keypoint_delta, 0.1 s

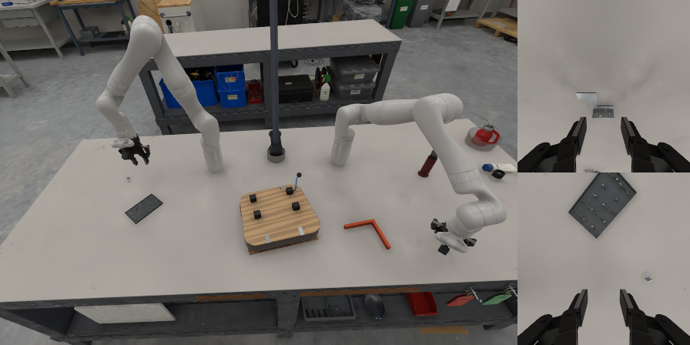R -602 772 882, 1 100 0, -100 1 -6, 45. L 670 873 500, 29 91 31, -72 0 69, 49. Camera 929, -3 71 71, 100 5 0

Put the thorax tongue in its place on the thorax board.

R455528511497501483499499515 L500500500500500500500500500
